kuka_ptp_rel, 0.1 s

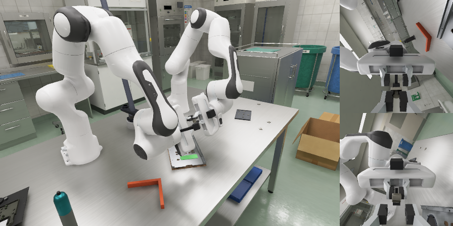R joints 18 22 0 139 107 84 -98, 467 -31 177, 1 100 0, 44 0 -90, 25. L joints -20 30 40 137 100 68 -101, 466 16 175, 0 -100 0, 43 0 -90, 9. Camera 964 -655 585, -64 65 -41, 73 69 -5

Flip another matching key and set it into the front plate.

R: PTP_REL {A1 0.18, A2 0.21, A3 0.27, A4 -0.09, A5 0.40, A6 -0.13, A7 0.36}
L: GRIP(0.0)
